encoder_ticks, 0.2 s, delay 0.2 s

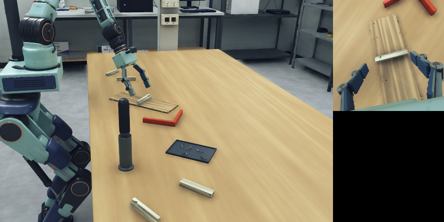R joints -57 38 -51 140 -42 -4 101, 441 -38 819, 38 -34 -86, -67 -74 0, 114. Torso joints 305. Base. Camera 236 -1452 1330, 21 89 -40, 98 -22 2
1398,2483,1464,3637,1574,1997,3196,114,305,0,0,2048

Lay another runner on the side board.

1731,2302,1882,3544,1800,2273,2920,114,305,0,0,2048
